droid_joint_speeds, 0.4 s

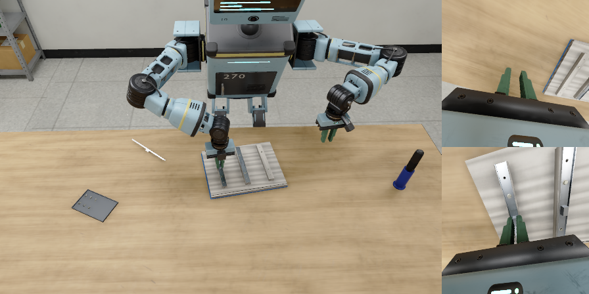R joints 123 32 -113 111 -94 69 -110, 448 -127 806, 0 0 -100, -15 99 0, 7. L joints 129 66 -101 124 92 -86 67, 418 299 912, 0 0 -100, 14 -99 0, 20. Torso joints 386. Base. Camera 1347 -164 1871, -68 3 -73, 4 100 0

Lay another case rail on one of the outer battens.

[0.00, 0.01, -0.01, 0.03, -0.02, 0.00, 0.02, 1.00, 0.00, 0.00, 0.00, 0.00, 0.00, 0.00, 0.00, 0.82, 0.000, 0.000, 0.000, 0.000]
